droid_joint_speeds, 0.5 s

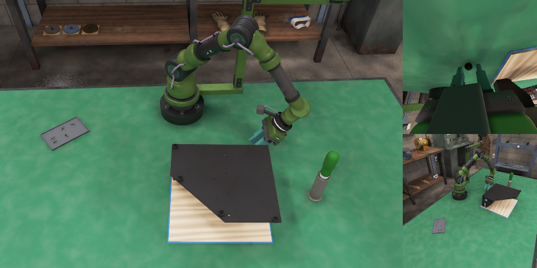R joints -49 41 12 103 -46 84 -35, 213 248 24, -5 -55 -84, 100 -9 0, 30. Camera 1041 -29 1005, -67 7 -74, 8 100 3

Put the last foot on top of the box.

[-0.31, 0.78, -0.17, -0.89, -0.96, 1.68, -0.90, 0.68]
